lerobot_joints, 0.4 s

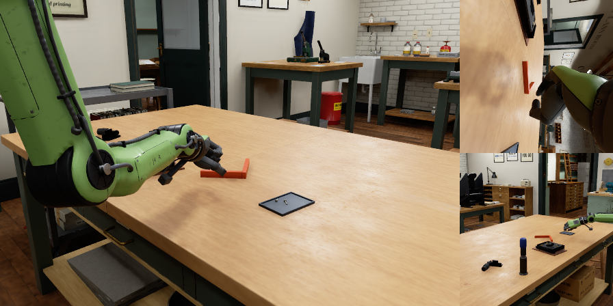R joints 1 10 89 -24 -47, 571 -271 71, 56 -56 -61, 77 62 14, 3, tips 18 34 106, 18 61 108, 6 43 74, -10 41 66. Torso joints 768. Base. Camera -289 -584 389, 91 31 -29, 32 -95 -1
{"j1.pos": 0.6, "j2.pos": 10.2, "j3.pos": 89.4, "j4.pos": -24.2, "j5.pos": -46.9, "grip.pos": 3, "thumb_x.pos": 17.8, "thumb_y.pos": 33.9, "thumb_z.pos": 105.9, "index_x.pos": 18.0, "index_y.pos": 60.5, "index_z.pos": 107.8, "middle_x.pos": 6.1, "middle_y.pos": 43.3, "middle_z.pos": 74.2, "ring_x.pos": -9.9, "ring_y.pos": 40.7, "ring_z.pos": 66.4, "t1.pos": 768.2, "forward.pos": 0.0, "left.pos": 0.0, "turn_left.pos": 0.0}

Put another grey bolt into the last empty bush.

{"j1.pos": 4.5, "j2.pos": 14.5, "j3.pos": 85.9, "j4.pos": -33.3, "j5.pos": -29.1, "grip.pos": 3, "thumb_x.pos": 17.8, "thumb_y.pos": 33.8, "thumb_z.pos": 105.9, "index_x.pos": 18.0, "index_y.pos": 60.1, "index_z.pos": 107.7, "middle_x.pos": 6.0, "middle_y.pos": 43.5, "middle_z.pos": 74.6, "ring_x.pos": -9.9, "ring_y.pos": 40.7, "ring_z.pos": 66.5, "t1.pos": 768.2, "forward.pos": 0.0, "left.pos": 0.0, "turn_left.pos": 0.0}
